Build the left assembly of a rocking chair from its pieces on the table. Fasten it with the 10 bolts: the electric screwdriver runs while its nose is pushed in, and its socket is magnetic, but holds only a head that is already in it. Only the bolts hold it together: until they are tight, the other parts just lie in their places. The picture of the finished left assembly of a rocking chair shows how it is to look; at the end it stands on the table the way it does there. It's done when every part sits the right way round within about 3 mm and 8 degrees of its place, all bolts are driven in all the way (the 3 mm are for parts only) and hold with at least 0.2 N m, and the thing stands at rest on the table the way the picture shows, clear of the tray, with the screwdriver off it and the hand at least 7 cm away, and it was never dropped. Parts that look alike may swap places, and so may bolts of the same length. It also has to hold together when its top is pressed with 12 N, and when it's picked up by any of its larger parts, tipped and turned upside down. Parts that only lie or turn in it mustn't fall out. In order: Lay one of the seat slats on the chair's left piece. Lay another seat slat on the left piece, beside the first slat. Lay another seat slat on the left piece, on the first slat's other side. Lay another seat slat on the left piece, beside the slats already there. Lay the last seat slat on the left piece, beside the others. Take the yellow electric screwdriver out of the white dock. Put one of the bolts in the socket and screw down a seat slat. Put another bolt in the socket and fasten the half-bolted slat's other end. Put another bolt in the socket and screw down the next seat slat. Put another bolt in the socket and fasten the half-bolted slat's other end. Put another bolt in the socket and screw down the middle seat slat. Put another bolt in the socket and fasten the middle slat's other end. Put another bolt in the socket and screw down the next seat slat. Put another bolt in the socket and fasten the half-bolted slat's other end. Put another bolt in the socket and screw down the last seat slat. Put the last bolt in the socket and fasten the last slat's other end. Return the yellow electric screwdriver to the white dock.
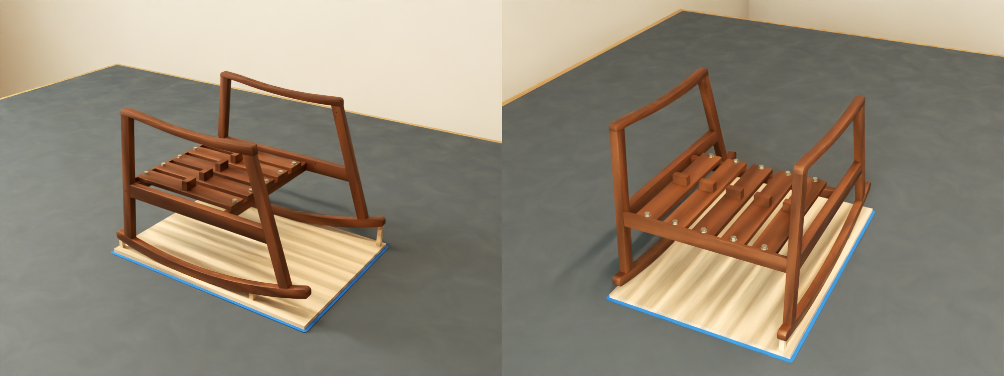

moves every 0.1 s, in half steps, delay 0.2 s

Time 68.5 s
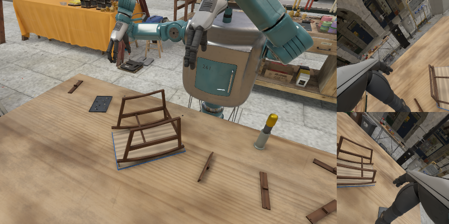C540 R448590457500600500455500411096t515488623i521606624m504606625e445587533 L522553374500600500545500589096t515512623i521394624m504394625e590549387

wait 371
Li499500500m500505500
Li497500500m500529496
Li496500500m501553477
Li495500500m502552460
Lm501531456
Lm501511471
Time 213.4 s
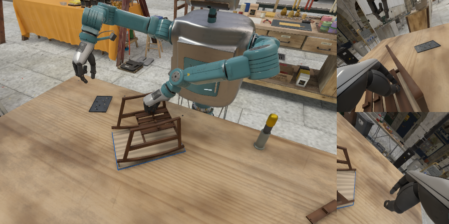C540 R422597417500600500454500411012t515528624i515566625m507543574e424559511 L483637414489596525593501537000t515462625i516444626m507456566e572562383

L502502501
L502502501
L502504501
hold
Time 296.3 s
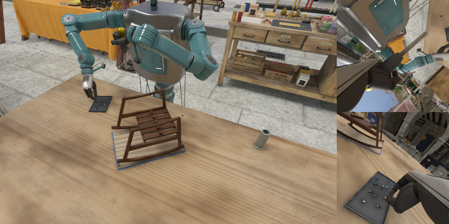C540 R397661470517598493492495400000t517540619i518555620m507545562e356584553 L438569453401511511488490401000t535438603i520465571m506465570e541593436

R502510501t499486503i499513503
R500510500t499489501i499509501 Li501490484m499488488
R500510500500498500500t499492501i499506501
R499510502t500494500i500505500
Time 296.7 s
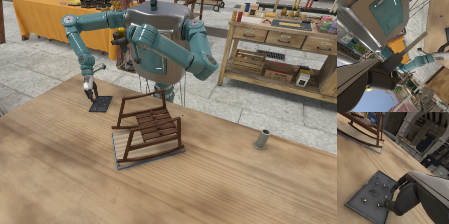C540 R397663470517598494492495400019t516524623i516571624m507545562e356585553 L438569453401511511488490401000t535438603i520465571m506465570e541593436

R499512502i500504500
R498512499t500497500i500503500
R500500500t500497501 Lm500488487
Ri500501500
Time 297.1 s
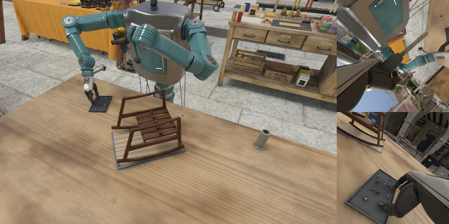C540 R397664470517598494493495400027t516519623i516576624m507545562e356586552 L438569453401511511488490401000t535438603i519465571m505465570e541593436

hold
hold
Lm501488487
hold
Ri500501500
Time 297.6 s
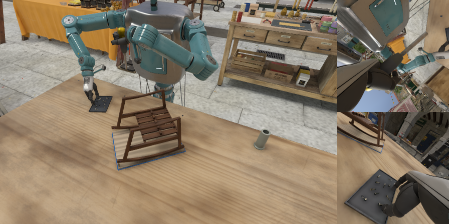C540 R397664470517598494493495400029t516518624i516577624m507545562e356586553 L438569453401511511488490401000t535438603i519465571m505465570e541593436

R498504499
Rt500495500i500504500
Rt500498500i500501500
R499506502t499498500
R499506502t499499500 Li502490484
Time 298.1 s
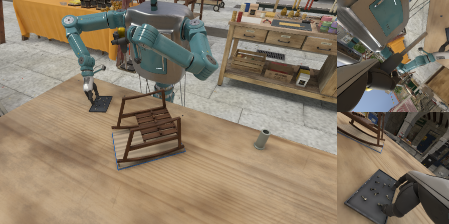C540 R397664469517598494493495400031t517517624i516579624m507545562e356586552 L438569453401511511488490401000t535438603i519465571m506465570e541593436

hold
hold
hold
hold
Lm500488488
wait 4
Lm499488487
hold
Li502489485
hold
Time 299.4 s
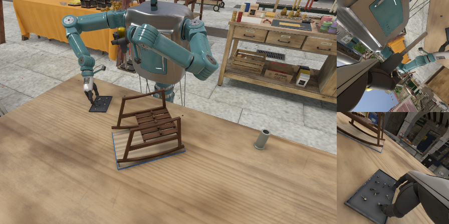C540 R397664469517598494493495400030t516517623i516579624m507545562e356586552 L438569453401511511488490401000t535438603i520464571m505465570e541593436

hold
hold
hold
Lm500488487
hold
hold
Lm501488487
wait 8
Li501490484
Lm500488487
hold
hold
hold
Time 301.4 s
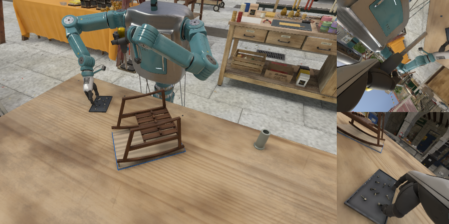C540 R397664469517598494493495400030t516517623i516579624m507545562e356586552 L438569453401511511488490401000t535438603i519464571m506465570e541593436

Lm499488487
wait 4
Li502490484
Lm501488488
hold
hold
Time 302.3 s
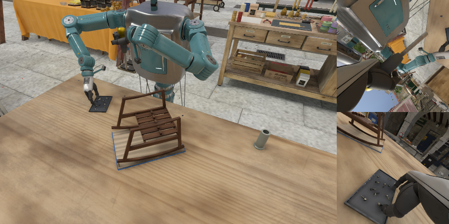C540 R397664469517598494493495400030t516517623i516579624m507545562e356586552 L438569453401511511488490401000t535438603i519464571m505465570e541593436

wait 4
Rt499495500i499503500 Lm500488487
Rt499498500i500500501
R499506502i500499500
hold
Ri500499500
hold
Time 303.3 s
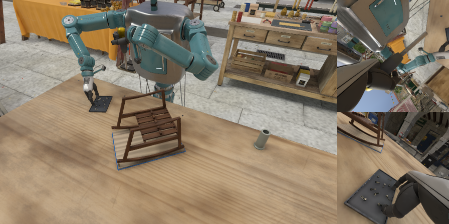C540 R397664469517598494493495400030t516517623i516579624m507545562e356586552 L438569453401511511488490401000t535438603i520464571m506465570e541593436

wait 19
Lm499488487
hold
hold
hold
hold
hold
Lm501489487
hold
hold
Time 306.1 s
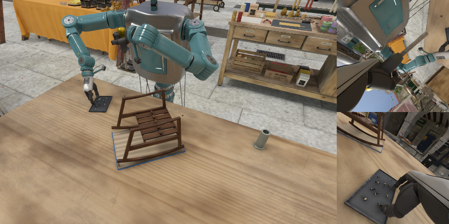C540 R397664470517598494493495400030t516517623i516578625m507545562e356586552 L438569453401511511488490401000t535438603i520464571m505465570e541593436

hold
Lm500488487
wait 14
Lm500488488
hold
hold
hold
hold
hold
hold
hold
Li502490484
hold
hold
hold
R499502502t499497501i500501500
R500494500t499495501i500503500
R501484498t499494501i500504500m500500501
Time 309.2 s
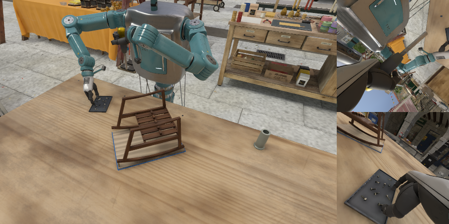C540 R397664470517598494493495400030t516517623i516579625m507545562e356586552 L438569453401511511488490401000t535438603i520464571m506465570e541593436

R501478498t500495500i500504500m500499502
R500480500t500496500i500503500m500499503
R500486500i500503500m500499503
R500492500t500498500
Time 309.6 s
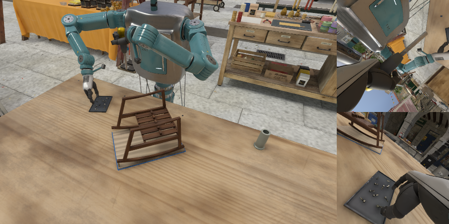C540 R397661469517598494493495400038t516510624i516583625m507544564e356584553 L438569453401511511488490401000t535438603i520464571m506465570e541593436

Rm500500502
Rt500499500m500500502
Ri500501500
hold
Rt500499500m500500501
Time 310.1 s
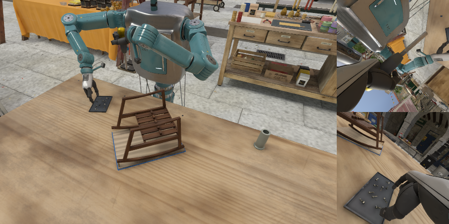C540 R397660469517598494493495400042t516508624i516586625m507544568e356583553 L438569453401511511488490401000t535438603i520464571m506465570e541593436

hold
Rm500500501 Lm500488487
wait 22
Lm499488487
hold
hold
hold
hold
Lm500488487
hold
hold
Lm501488487
Li501489484
hold
hold
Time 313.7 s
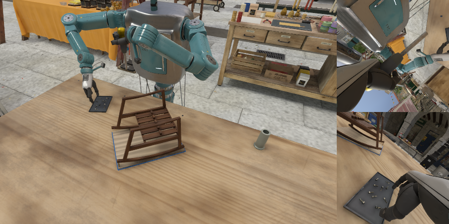C540 R397660469517598494493495400043t516507624i516586625m507544569e356583553 L438569453401511511488490401000t535438603i519464571m506465570e541593436

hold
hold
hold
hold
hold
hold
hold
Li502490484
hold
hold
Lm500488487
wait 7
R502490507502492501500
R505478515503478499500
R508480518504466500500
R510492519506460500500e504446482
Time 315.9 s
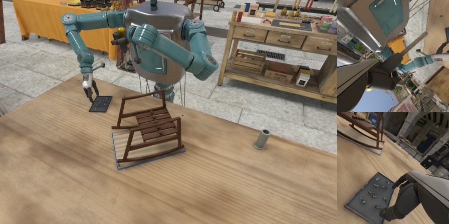C540 R397658470517598495497496400043t516507624i516586625m507544569e355581554 L438569453401511511488490401000t535438603i520464571m506465570e541593436

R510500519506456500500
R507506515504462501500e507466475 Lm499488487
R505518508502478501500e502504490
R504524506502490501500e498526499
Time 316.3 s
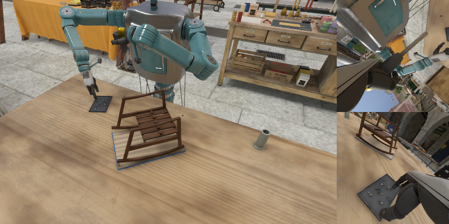C540 R399657475517598504526499403043t516507624i516586625m507544569e357571550 L438569453401511511488490401000t535438603i520464571m506465570e541593436

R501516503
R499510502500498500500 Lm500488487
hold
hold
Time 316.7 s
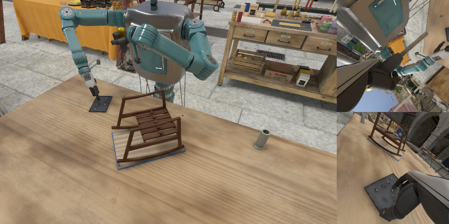C540 R399661476516599506533500406043t516507624i516586625m507544569e356575550 L438569453401511511488490401000t535438603i520465571m505465570e541593437

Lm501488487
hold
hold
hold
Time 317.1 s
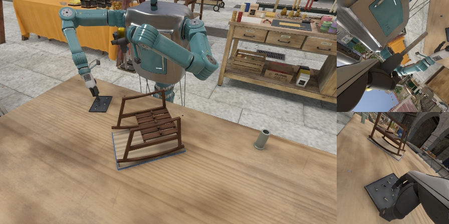C540 R399661476516598506533500406043t516507624i516586625m507544569e356575550 L438569453401511511488490401000t535438603i520464571m506465570e541593436

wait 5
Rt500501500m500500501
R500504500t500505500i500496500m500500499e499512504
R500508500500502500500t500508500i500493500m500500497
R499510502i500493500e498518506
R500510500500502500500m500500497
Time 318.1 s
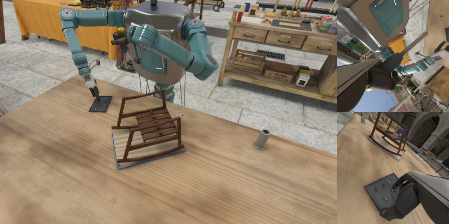C540 R399662476516598506533500406037t516511624i516582625m507544568e356576550 L438569453401511511488490401000t535438603i520464571m506465570e541593436

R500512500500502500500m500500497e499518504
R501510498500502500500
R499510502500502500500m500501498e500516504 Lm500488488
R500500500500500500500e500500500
